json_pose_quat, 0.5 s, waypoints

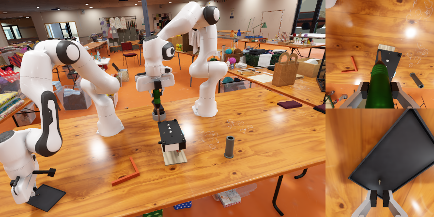R 508 -675 37, 0 0 -100, 99 12 0, 10. L 303 -57 310, 0 0 -100, -9 100 0, 35. Camera 1190 -217 651, -88 19 -43, 24 97 -7
{"right": {"position": [0.508, -0.675, 0.037], "rotation": [0.001, -0.662, -0.750, 0.000], "gripper": 0.010}, "left": {"position": [0.303, -0.057, 0.310], "rotation": [0.001, -0.044, 0.999, 0.002], "gripper": 0.035}}

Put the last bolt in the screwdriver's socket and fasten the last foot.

{"right": {"position": [0.508, -0.675, 0.031], "rotation": [0.001, -0.688, -0.726, -0.001]}, "left": {"position": [0.303, -0.057, 0.304], "rotation": [0.001, -0.044, 0.999, -0.001], "gripper": 0.025}}
